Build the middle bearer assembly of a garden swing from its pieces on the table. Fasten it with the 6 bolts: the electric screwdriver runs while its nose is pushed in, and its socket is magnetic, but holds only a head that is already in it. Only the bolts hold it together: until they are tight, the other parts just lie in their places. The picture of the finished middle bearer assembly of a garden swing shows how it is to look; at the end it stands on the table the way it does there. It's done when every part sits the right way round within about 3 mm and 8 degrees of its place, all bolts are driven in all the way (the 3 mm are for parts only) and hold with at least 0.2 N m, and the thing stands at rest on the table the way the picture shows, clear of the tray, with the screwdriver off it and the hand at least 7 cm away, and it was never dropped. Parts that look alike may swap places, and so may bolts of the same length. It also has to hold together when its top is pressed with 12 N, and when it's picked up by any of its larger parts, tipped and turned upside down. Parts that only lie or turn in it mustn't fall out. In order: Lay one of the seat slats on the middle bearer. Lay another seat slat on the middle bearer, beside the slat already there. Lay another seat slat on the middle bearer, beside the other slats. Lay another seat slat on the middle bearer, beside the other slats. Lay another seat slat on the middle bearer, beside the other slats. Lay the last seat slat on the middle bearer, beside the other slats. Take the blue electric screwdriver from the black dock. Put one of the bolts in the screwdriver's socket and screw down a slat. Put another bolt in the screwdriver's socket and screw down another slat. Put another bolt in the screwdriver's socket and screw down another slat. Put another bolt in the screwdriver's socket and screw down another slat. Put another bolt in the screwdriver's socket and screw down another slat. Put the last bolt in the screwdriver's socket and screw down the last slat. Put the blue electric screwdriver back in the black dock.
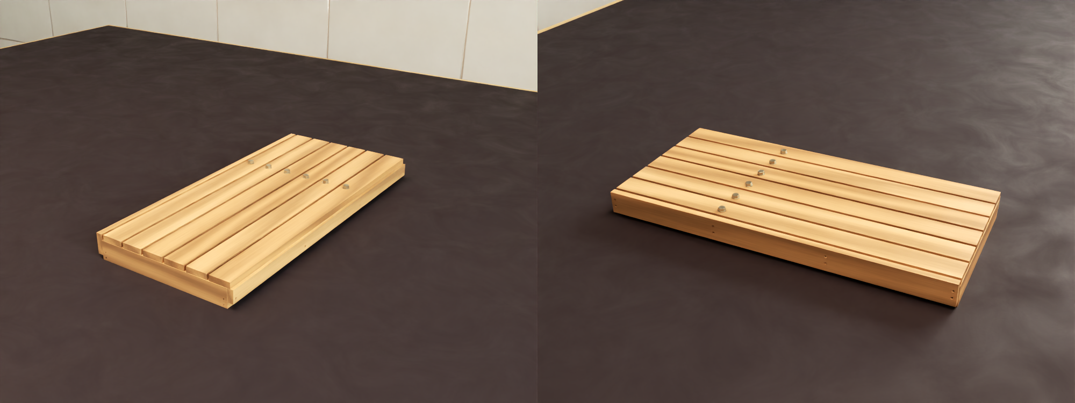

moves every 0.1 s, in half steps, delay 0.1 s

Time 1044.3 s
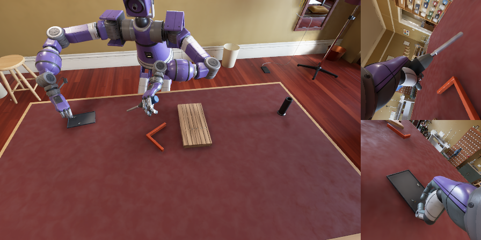C547 R344693436499600500562501422002t517535606i518559608m506543574r490540566e322617521 L469660413529578444562530573000t519432614i522426625m505458621r487439621e542638480

R510520505
R502520504
hold
R500502500500502500500
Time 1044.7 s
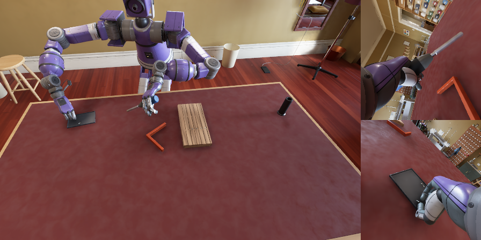C547 R346698437499600500561501421002t517535606i518559608m506543574r490540566e323618521 L469660413529577444562530573000t519432614i522426625m505458621r487439621e542638480

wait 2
Lt502480486
R502502500
R504504502500498498500
R502506502 Lt503479485
